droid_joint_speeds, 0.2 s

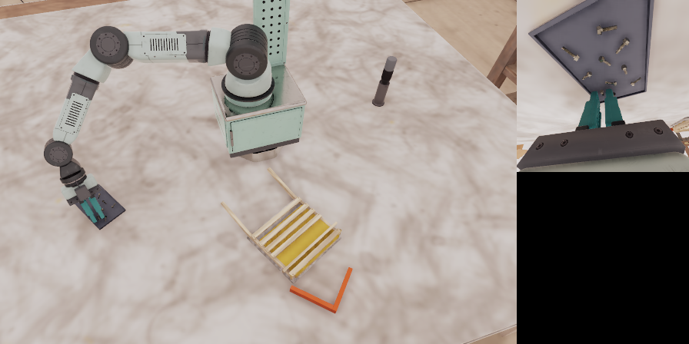R joints 109 82 45 73 -24 46 -94, 166 -564 20, 48 17 -86, -33 95 0, 13. Camera 901 -280 1010, -59 19 -78, 30 95 0

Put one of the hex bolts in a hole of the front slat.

[0.00, 0.00, 0.00, 0.00, 0.00, 0.00, 0.00, 0.90]
